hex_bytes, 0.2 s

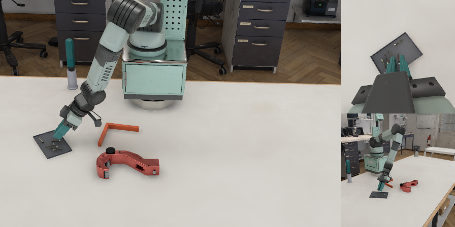R -363 1049 1392, -60 80 -8, -13 0 99, 13. Camera 1091, 3 56 83, 100 -5 0

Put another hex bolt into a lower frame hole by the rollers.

7FA7F78197F97F7812DBA
